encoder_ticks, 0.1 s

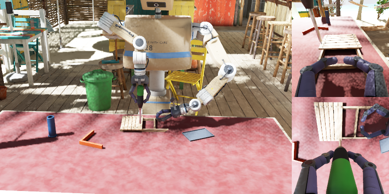R joints 111 0 -122 91 -57 17 92, 398 -83 187, 4 1 -100, 1 100 1, 28, tips 0 -22 145, 0 22 146. L joints 42 31 -91 80 -12 24 125, 324 0 53, 3 -94 -34, -100 -3 0, 12, tips 0 15 130, 0 -14 131. Torso joints 540. Base. Camera 1938 18 828, -93 -4 -37, -5 100 0
3311,2047,657,3085,1404,2247,3092,28,0,-22,145,0,22,146,2525,2396,1014,2953,1915,2324,3465,12,0,15,130,0,-14,131,540,0,0,2048

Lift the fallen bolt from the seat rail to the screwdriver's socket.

3302,2045,654,3084,1407,2238,3093,13,0,4,134,0,-16,125,2525,2396,1014,2953,1915,2324,3465,12,0,15,130,0,-14,131,540,0,0,2048
